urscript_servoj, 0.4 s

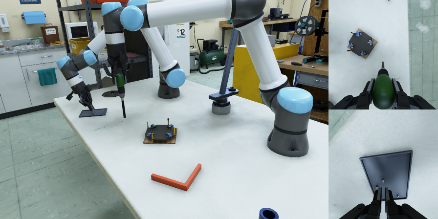R joints -20 26 102 107 84 -165, 583 -438 806, -30 21 -93, -58 -81 1, 6. L joints 35 26 69 95 90 120, 534 -80 1032, 0 0 -100, 100 -9 0, 36. Camera 917 860 1295, -50 -78 -38, -83 55 -5
servoj([-0.3422, 0.4470, 1.7843, 1.8601, 1.4650, -2.8770]) # right
rq_move(236) # right
servoj([0.6168, 0.4497, 1.2076, 1.6603, 1.5708, 2.0972]) # left
rq_move(147) # left

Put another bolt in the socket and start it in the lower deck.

servoj([-0.3435, 0.4618, 1.7910, 1.8820, 1.4656, -2.8782]) # right
rq_move(231) # right
servoj([0.6167, 0.4495, 1.2057, 1.6582, 1.5708, 2.0972]) # left
rq_move(176) # left
